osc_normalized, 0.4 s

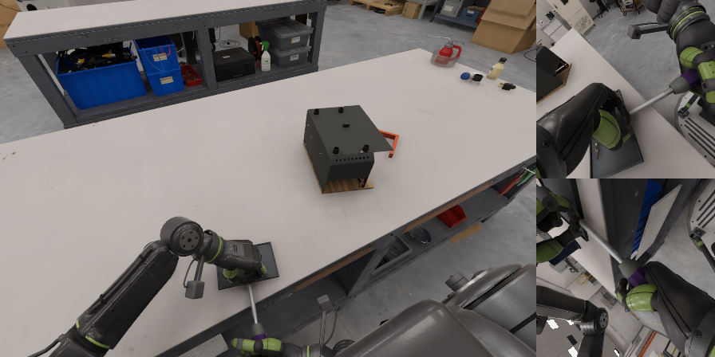R 203 -10 36, 32 86 39, 36 27 -89, 0, tips 34 64 103, 20 39 67, 6 37 67, -9 32 64, -23 34 64. L 329 -101 1, -13 -1 -99, 24 97 -4, 0, tips 19 -39 105, 19 -52 107, 7 -44 66, -10 -42 59, -21 -41 53. Base. Head -26 46. Camera 93 -37 607, 62 -31 -72, -44 -90 0

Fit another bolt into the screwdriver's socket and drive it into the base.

[-0.047, 0.011, 0.002, 0.000, 0.000, 0.000, 1.00, 0.000, 0.000, 0.000, 0.000, 0.000, 0.000, 0.000, 0.000, 0.000, 0.000, 0.000, 0.000, 0.000, 0.000, 0.000, 0.000, 0.000, 0.000, 0.000, 0.000, 0.000, 1.00, -0.001, 0.007, 0.006, 0.000, 0.000, 0.000, 0.000, 0.000, 0.012, 0.000, 0.000, 0.006, -0.003, 0.005, 0.006, 0.000, 0.000, 0.000, 0.000, 0.000]
